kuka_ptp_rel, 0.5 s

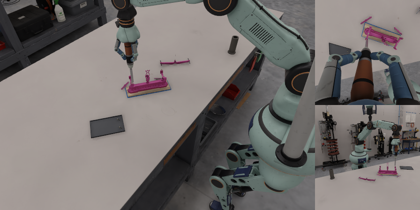R joints -15 42 55 -1 75 156, 601 171 232, -2 2 -100, -77 -64 1, 23, tips 0 -24 145, 14 8 144, -16 8 144. Torso joints 253. Base. Camera -13 787 836, 42 -55 -73, -80 -60 -1

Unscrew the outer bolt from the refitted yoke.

PTP_REL {A1 -0.04, A2 0.87, A3 -0.37, A4 -0.01, A5 -0.49, A6 0.05}
GRIP(7.9)
SET_thumb({thumb_x 0.0, thumb_y 0.0, thumb_z -0.9})
SET_middle({middle_x -1.3, middle_y 0.0, middle_z 0.0})
